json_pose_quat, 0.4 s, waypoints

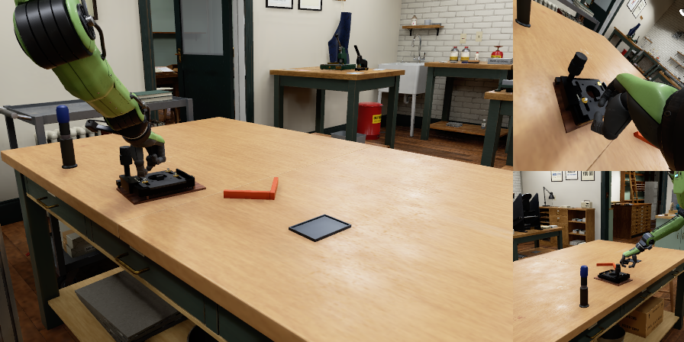R 294 -283 71, 14 0 -99, 98 -13 14, 4, tips 17 33 106, 18 61 108, 6 44 74, -10 40 66. Base. Camera -722 -609 389, 96 5 -29, 5 -100 -1
{"arm": {"position": [0.294, -0.283, 0.071], "rotation": [0.046, 0.750, 0.657, 0.053], "gripper": 0.004, "thumb": [0.017, 0.033, 0.106], "index": [0.018, 0.061, 0.108], "middle": [0.006, 0.044, 0.074], "ring": [-0.010, 0.040, 0.066]}, "base": [0.000, 0.000, 0.000]}

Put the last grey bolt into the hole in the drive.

{"arm": {"position": [0.331, -0.247, 0.055], "rotation": [0.009, 0.766, 0.642, 0.016]}}
